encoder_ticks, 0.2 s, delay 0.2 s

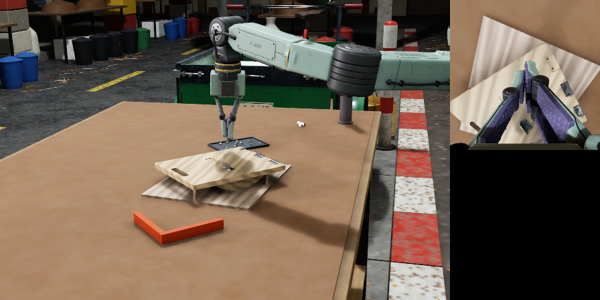R joints -51 95 82 86 85 96 39, 797 68 97, 4 -4 -100, -97 -26 -3, 0. Torso joints 593. Base. Camera 386 1511 483, 27 -92 -28, -96 -27 -2
1469,3124,2976,3026,3019,3138,2495,0,593,0,0,2048

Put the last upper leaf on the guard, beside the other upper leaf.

1433,3131,2989,2968,3036,3119,2288,0,593,0,0,2048
